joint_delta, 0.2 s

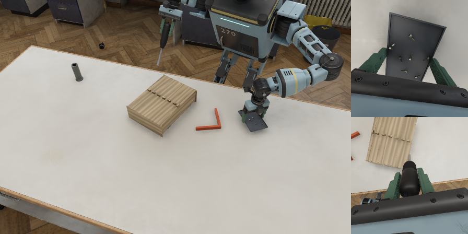R joints 148 60 -86 128 91 -93 45, 458 -249 344, 50 0 -87, 34 -92 20, 36. L joints 115 58 -102 109 83 -76 103, 475 299 39, 0 0 -100, -77 64 0, 96. Torso joints 376. Base. Camera 1453 501 1107, -54 -38 -75, -56 83 -2

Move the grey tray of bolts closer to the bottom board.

R501501501502500500500464 L496495485493493518501484 B500500500
